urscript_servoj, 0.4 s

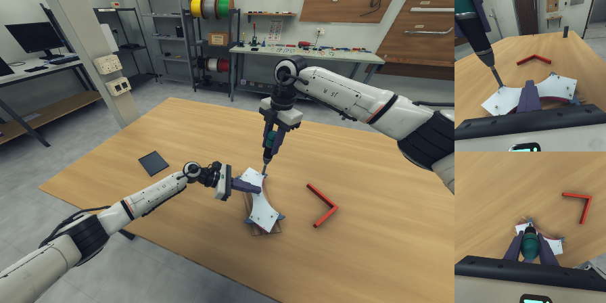R joints 87 25 -79 71 -96 99 105, 562 -158 201, 0 0 -100, -86 -50 0, 36. L joints 42 18 -62 71 -69 48 -79, 471 -116 62, -3 -93 -38, -100 3 1, 0. Torso joints 362. Base. Head 0 44. Camera 152 0 575, 72 0 -69, 0 -100 0
servoj([1.5196, 0.4406, -1.3714, 1.2447, -1.6737, 1.7225, 1.8354]) # right
rq_move(182) # right
servoj([0.7326, 0.3139, -1.0791, 1.2470, -1.2039, 0.8419, -1.3729]) # left
rq_move(255) # left
set_torso([0.362])
set_base([0.000, 0.000, 0.0000])
set_head([-0.0016, 0.7663])

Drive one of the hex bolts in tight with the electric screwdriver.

servoj([1.5200, 0.4456, -1.3726, 1.2471, -1.6753, 1.7246, 1.8328]) # right
rq_move(255) # right
set_base([0.000, 0.000, 0.0002])
